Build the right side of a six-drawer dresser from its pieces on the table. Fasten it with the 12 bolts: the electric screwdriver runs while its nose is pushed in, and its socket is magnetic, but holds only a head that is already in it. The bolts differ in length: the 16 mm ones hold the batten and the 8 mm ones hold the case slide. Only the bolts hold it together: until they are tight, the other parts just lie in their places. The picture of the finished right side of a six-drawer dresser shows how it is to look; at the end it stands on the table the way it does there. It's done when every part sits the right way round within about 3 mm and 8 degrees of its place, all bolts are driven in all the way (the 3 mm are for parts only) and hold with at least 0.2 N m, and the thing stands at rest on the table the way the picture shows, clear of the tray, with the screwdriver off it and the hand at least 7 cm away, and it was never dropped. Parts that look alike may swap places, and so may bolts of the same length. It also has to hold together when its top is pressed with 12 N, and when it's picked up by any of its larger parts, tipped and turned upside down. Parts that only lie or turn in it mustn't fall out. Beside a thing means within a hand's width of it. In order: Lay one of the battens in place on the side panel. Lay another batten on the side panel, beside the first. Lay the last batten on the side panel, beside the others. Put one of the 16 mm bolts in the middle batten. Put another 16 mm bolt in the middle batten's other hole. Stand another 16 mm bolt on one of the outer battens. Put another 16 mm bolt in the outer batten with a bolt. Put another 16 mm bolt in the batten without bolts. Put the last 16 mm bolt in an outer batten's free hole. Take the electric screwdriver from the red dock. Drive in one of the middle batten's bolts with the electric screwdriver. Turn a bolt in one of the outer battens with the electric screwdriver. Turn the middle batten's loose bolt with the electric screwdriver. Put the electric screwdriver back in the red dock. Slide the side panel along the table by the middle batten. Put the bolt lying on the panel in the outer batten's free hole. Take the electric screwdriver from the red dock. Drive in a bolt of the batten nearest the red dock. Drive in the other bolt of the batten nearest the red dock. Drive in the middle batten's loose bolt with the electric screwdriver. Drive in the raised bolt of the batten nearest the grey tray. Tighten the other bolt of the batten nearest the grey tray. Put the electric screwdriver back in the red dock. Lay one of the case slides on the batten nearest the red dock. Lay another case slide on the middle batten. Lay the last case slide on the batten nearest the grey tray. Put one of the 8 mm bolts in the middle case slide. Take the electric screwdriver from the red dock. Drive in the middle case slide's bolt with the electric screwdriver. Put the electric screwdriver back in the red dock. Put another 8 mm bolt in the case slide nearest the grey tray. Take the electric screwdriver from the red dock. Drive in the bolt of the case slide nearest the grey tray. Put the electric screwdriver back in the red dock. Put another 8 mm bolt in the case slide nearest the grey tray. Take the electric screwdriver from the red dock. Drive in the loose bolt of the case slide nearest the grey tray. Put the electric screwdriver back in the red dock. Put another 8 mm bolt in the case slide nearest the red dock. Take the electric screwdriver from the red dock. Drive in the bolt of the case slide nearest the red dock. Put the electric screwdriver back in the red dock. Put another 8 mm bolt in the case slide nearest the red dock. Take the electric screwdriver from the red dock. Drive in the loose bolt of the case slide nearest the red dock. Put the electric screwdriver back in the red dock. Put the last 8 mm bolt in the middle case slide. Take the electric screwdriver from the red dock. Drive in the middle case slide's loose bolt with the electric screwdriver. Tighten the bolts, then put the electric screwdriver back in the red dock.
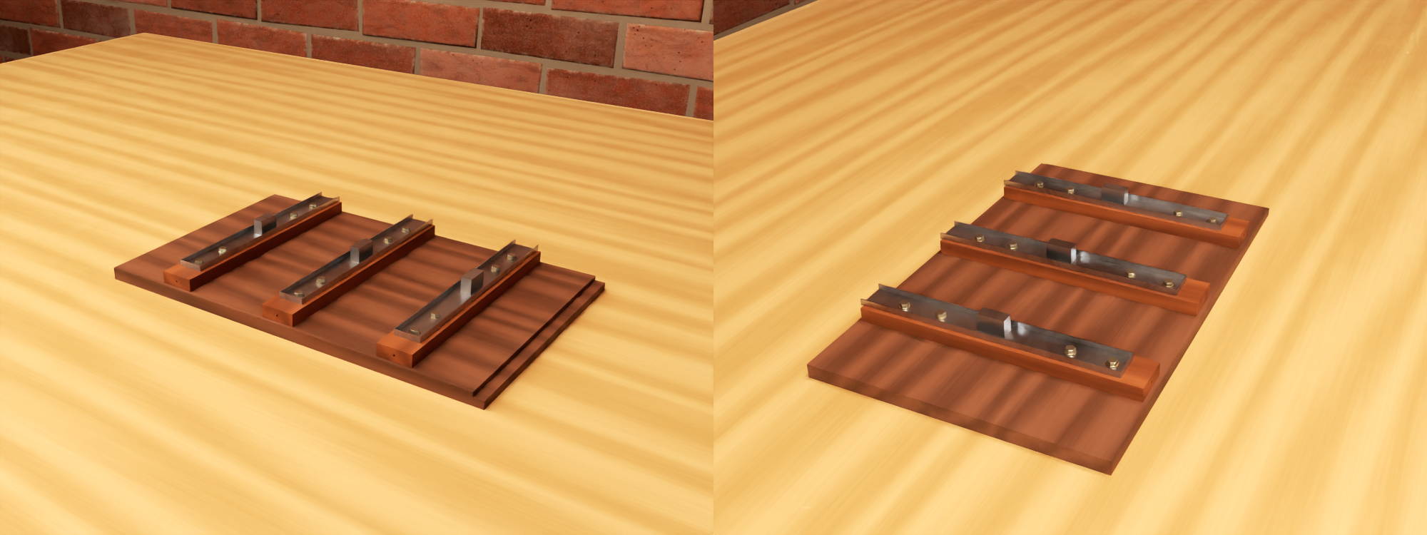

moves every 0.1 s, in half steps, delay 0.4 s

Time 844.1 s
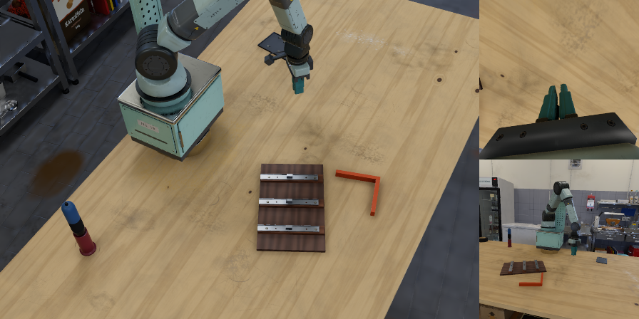C550 R527843611503600500474500597009e497712583

R495508614501488497500
R493510611502488499500
R491514614502488499500
R490516612502488499500
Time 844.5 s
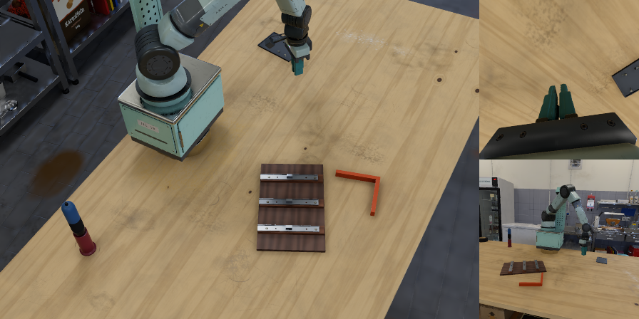C550 R527844635503600501466500594009e498717596

R488518613501486497500
R486518610501486497500e495552562
R483520611502488499500
R482522609500488500500
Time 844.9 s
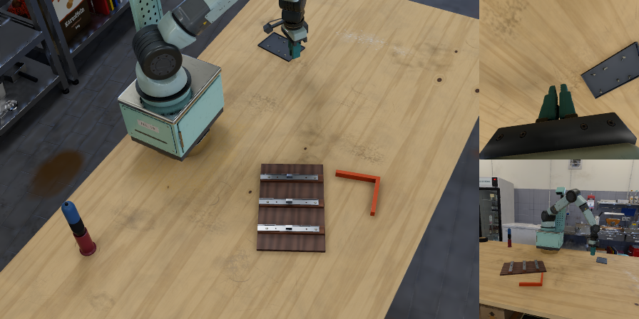C550 R526846658504600502458500591009e498724610

R479526608500488500500
R480526597501490497500
R485524584501492497500
R488522569502492499500
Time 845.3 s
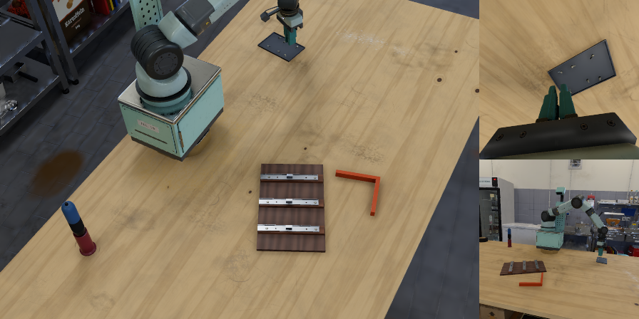C550 R523850681504600502450500586009e497734623

R490524551502494499500
R495524527
R497522512
hold
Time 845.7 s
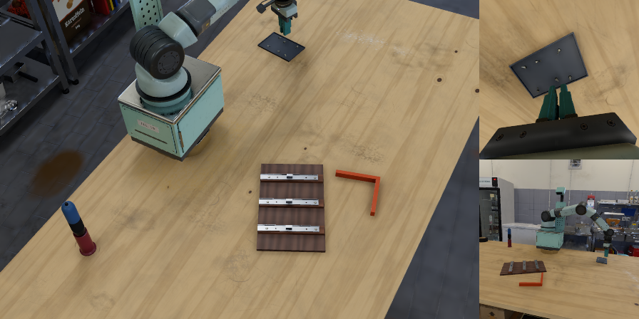C550 R520855700504600502444501583009e493747636

hold
hold
hold
hold
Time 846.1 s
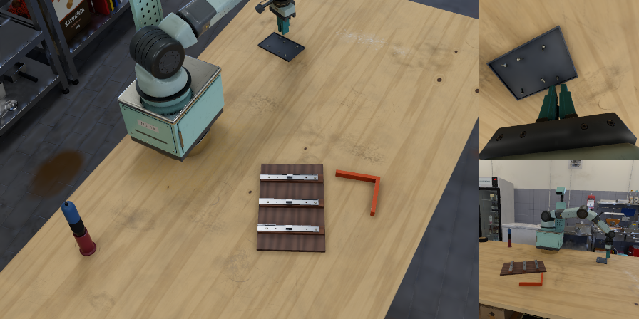C550 R518860705505600503442500581009e491755640

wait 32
R490502493
R477506484
R470508478
R470506478500502500500
R475508485
R484512490
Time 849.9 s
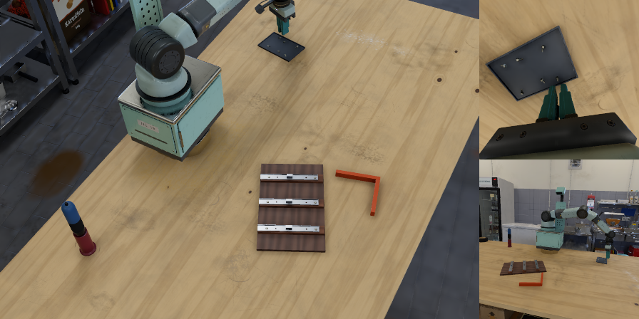C550 R518860705505600503442500582009e491754640

R493514494
R497516497
R500510500
hold
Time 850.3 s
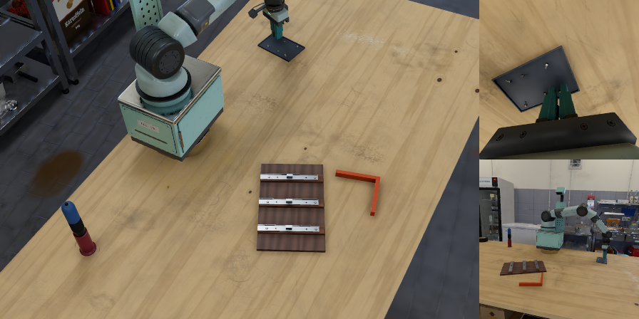C550 R512861701505600503443500582009e490750640

hold
R500500500
hold
hold
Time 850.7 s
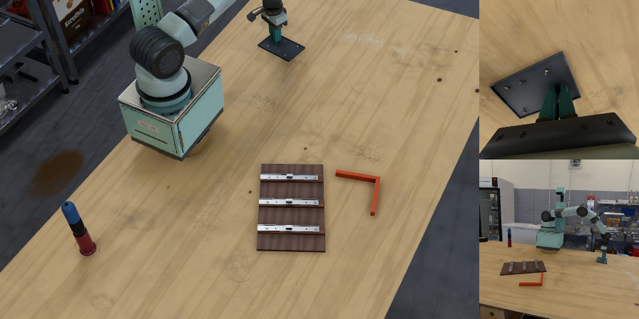C550 R511864700505600503443500582009e490751640

R500502500
R500504500
hold
hold
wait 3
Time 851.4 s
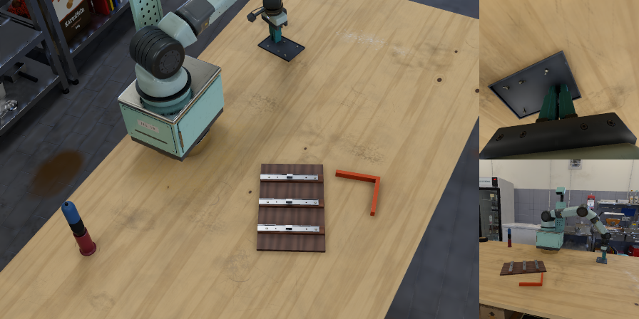C550 R511865700505600503443500582009e490751640

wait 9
R501500502501500502503
R501500502501500502503
R500500500500500500497
hold
R500500500500500500495
R500500500500500500497
hold
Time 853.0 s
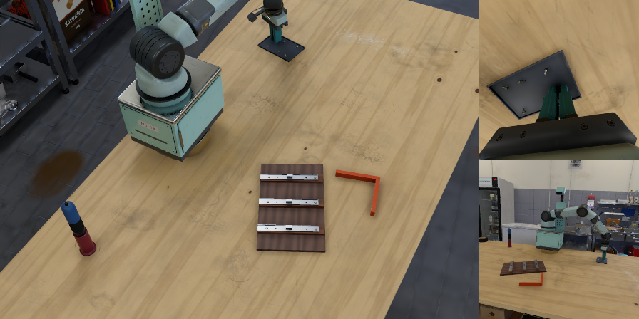C550 R511865700504600503443500582009e491752640

R500500500
hold
hold
hold
